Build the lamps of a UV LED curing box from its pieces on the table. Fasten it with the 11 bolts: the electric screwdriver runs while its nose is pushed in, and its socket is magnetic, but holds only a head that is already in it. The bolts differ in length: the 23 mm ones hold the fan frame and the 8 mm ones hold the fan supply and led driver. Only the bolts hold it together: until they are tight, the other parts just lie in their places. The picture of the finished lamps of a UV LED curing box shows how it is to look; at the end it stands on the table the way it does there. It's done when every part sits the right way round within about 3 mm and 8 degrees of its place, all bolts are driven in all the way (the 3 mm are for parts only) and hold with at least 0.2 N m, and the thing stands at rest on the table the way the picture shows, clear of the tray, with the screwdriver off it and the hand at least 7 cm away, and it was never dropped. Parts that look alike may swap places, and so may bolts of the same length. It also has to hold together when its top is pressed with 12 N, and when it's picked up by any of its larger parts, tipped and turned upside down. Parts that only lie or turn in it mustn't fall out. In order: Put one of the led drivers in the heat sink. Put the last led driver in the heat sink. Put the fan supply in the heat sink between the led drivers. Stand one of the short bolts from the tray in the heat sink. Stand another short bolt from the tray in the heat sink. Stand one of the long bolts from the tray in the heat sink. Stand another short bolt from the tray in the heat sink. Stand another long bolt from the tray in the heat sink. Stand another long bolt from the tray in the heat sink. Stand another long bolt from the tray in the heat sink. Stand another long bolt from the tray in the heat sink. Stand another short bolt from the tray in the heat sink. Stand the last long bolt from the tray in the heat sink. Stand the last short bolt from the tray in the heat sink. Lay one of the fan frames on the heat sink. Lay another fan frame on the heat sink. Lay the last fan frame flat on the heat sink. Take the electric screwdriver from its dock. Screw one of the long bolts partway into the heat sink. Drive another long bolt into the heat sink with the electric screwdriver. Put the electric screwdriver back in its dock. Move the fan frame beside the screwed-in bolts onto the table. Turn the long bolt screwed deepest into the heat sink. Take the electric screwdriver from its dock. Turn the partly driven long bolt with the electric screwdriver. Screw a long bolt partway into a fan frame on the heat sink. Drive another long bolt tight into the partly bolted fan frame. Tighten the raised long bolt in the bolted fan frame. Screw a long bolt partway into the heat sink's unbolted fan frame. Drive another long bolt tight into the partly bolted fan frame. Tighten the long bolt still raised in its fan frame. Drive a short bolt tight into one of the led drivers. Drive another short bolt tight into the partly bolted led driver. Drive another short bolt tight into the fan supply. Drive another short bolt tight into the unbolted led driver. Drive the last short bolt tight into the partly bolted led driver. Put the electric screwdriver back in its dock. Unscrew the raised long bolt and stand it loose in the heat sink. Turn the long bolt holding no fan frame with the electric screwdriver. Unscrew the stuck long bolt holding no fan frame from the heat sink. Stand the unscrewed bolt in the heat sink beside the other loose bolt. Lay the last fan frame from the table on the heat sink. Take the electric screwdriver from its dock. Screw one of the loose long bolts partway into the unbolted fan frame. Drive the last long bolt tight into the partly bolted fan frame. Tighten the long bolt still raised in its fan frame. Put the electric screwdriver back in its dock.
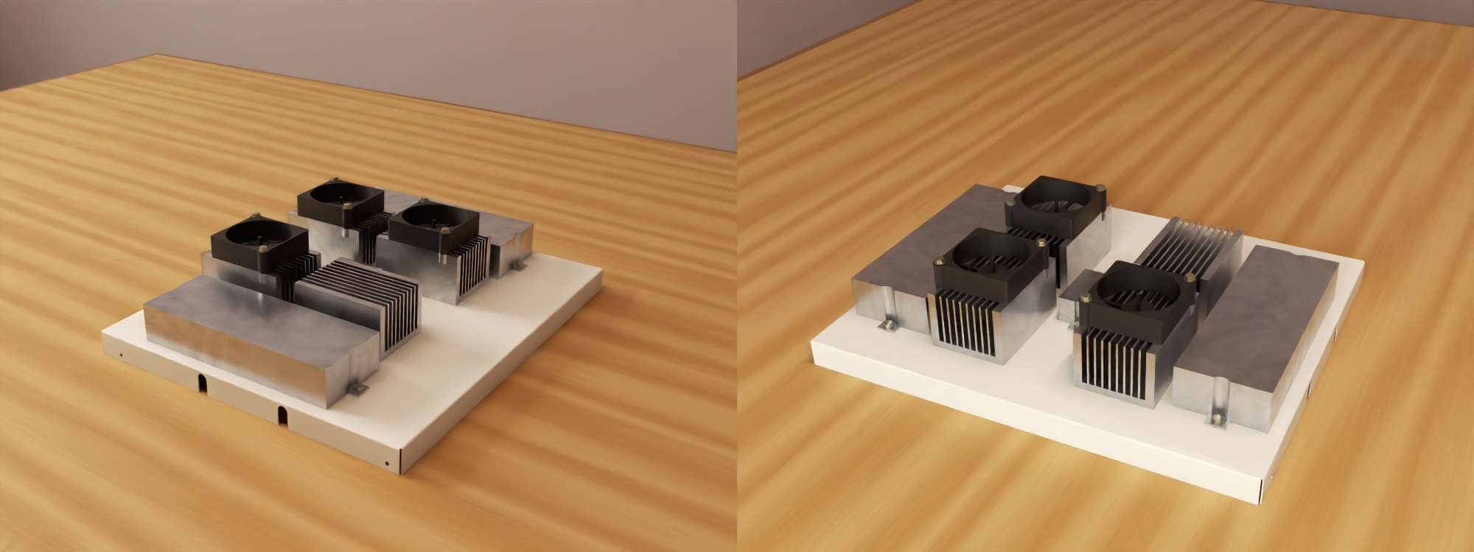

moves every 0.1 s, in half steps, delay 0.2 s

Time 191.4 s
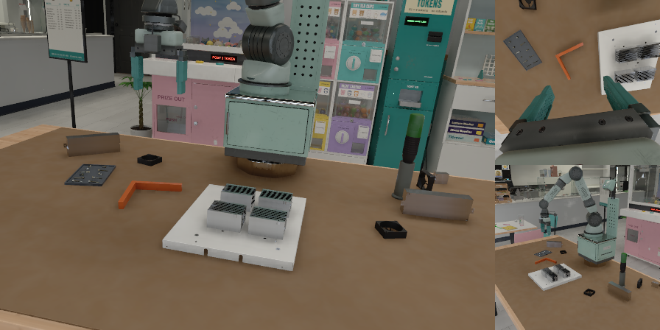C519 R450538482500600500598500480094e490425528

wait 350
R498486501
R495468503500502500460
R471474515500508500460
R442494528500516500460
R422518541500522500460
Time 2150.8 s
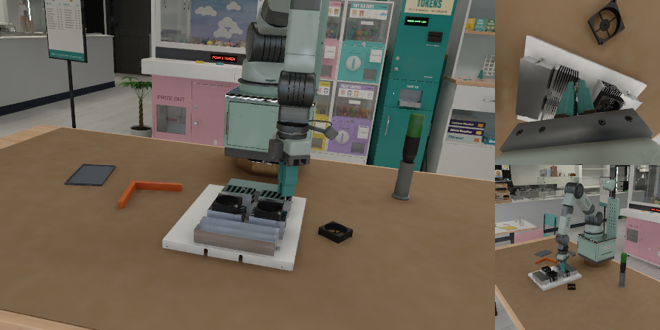C519 R526586457500600500529500404009e528451486

R500500500500528500491
R500498500500516500500
hold
hold
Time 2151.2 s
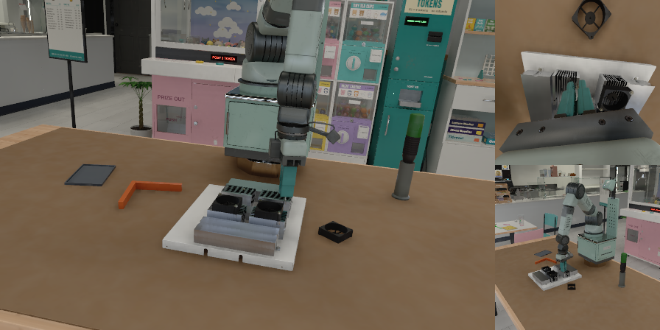C519 R526586457500600499505499400008e530451486

R500500500500498500500
R500500500500496500500
R499500498500494500500
R500502500500492500500
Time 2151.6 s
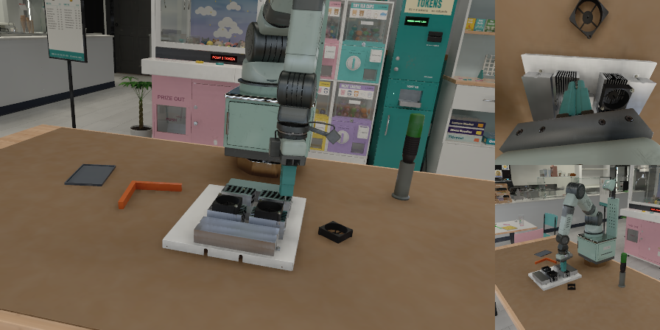C519 R526586457500600500504500400005e530451486

R500502500500492500500
R500502500500494500500
R500502500500494500500
R500502500500494500500
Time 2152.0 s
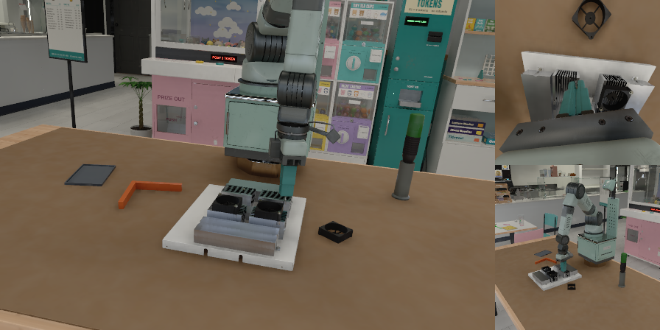C519 R526586457500600500509500400005e529451486

R500502500500492500500
R500502500500492500500
R500502500500494500500
R500502500500494500500
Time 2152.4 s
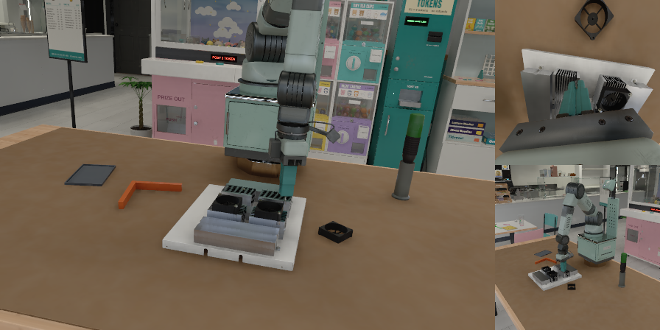C519 R526586457500600500514500401005e529451486

R500502500500494500500
R500500500500492500500
R500500500500492500500
R500500500500494500500
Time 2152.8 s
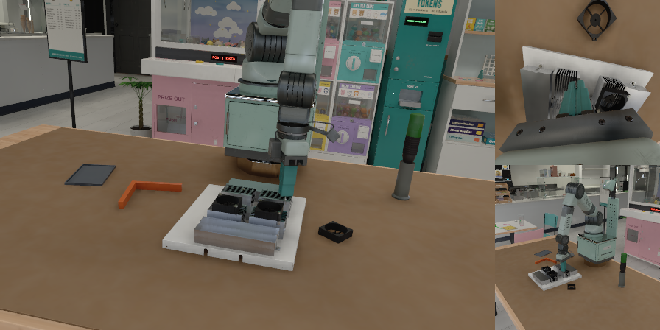C519 R526586457500600500518500402005e529451486

R500500500500494500500
R500502500500494500500
R500502500500494500500
R500502500500494500500
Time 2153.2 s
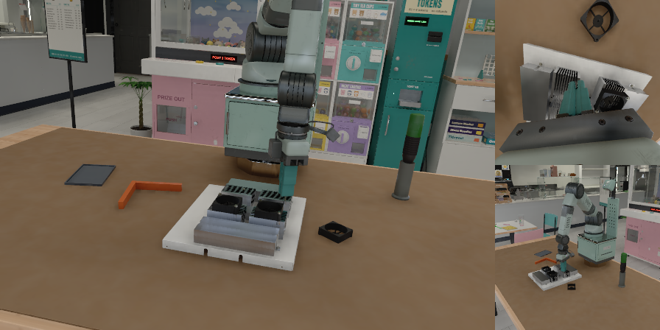C519 R526586457500600500523500403005e528451486

R500502500500492500500
R500502500500492500500
R500502500500494500500
R500500500500494500500
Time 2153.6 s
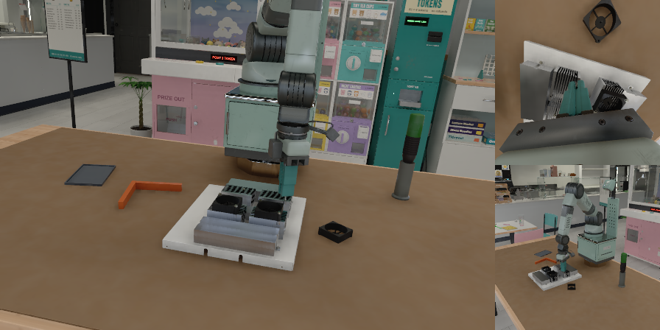C519 R526586457500600500528500404005e528451486

R500500500500494500500
R500500500500492500500
R500500500500492500500
R500500500500494500500
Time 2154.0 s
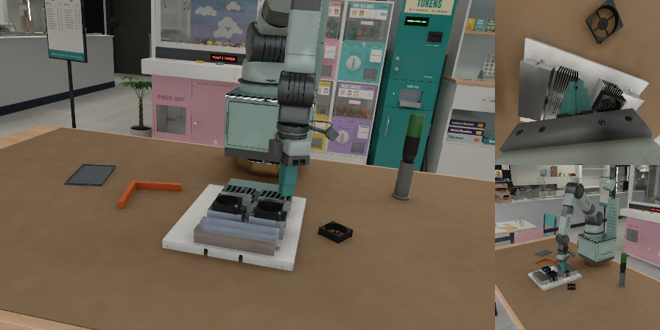C519 R526586457500600500532500405005e527451486

R500500500500494500500
R500500500500494500500
R500500500500494500500
R500500500500494500500
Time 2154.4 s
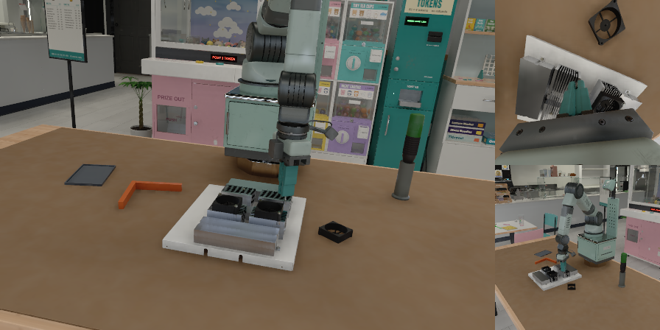C519 R526586457500600500537500407005e527451486

R500500500500494500500
R499500498500496500500
hold
hold
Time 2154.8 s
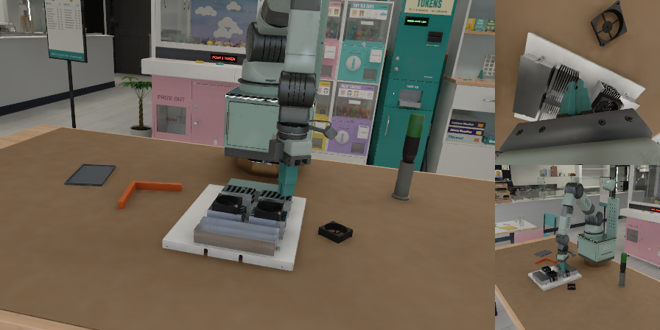C519 R526586457500600500541500409005e527451485

hold
hold
R500500500500500500514
R500500500500500500505
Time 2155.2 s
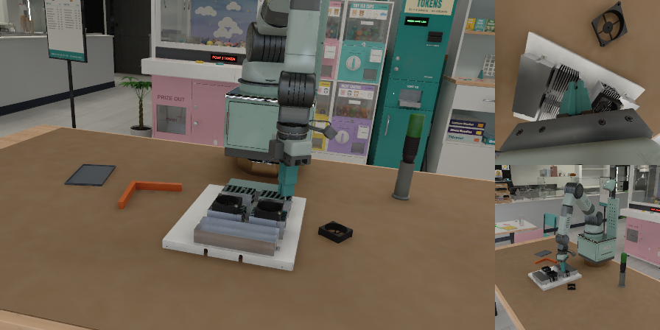C519 R526586457500600500541500409005e527451485

hold
hold
R500500500500504500500
R500500500500514500500
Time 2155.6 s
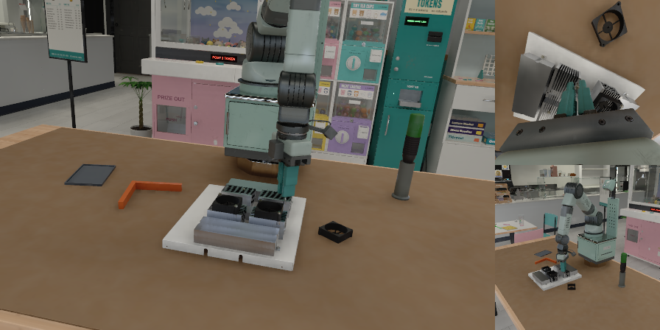C519 R526586456501600500541500409009e527451485

R500500500500526500500
R500500500500540500500
R498500501500546500500
R498502501500540500500
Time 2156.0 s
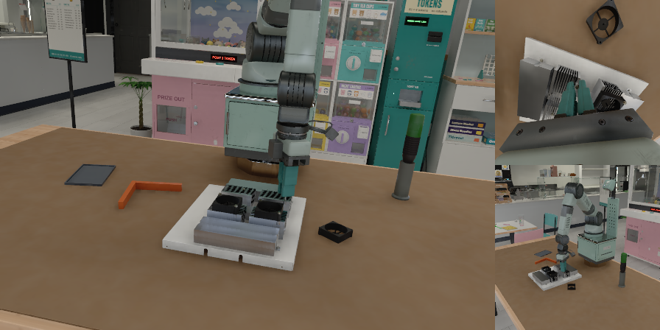C519 R526586456501600500525500403009e528451486

R500502500500528500500
hold
hold
hold
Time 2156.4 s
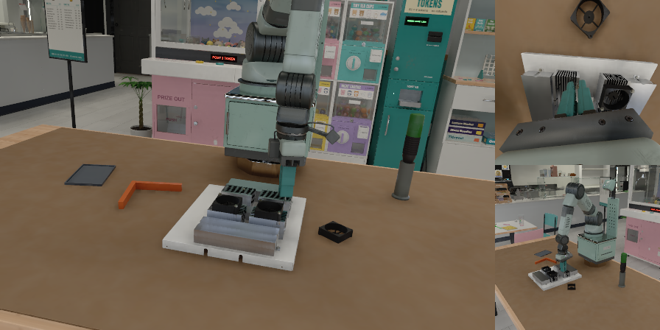C519 R526586457501600500504500400009e530451486

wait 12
R500500500500498500500
R500500500500496500500
R500500500500492500500
R500500500500490500500
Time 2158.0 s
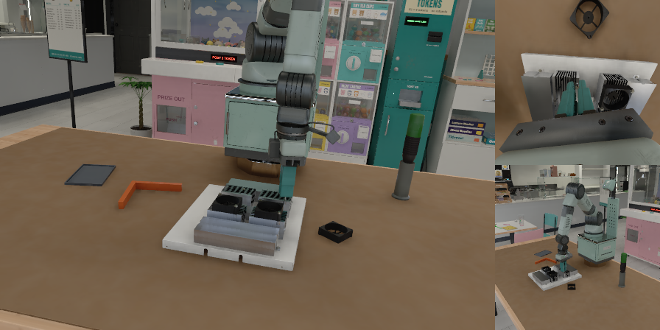C519 R526586457501600500505500400009e529451486

R500500500500492500500
R500500500500494500500
hold
R499502498
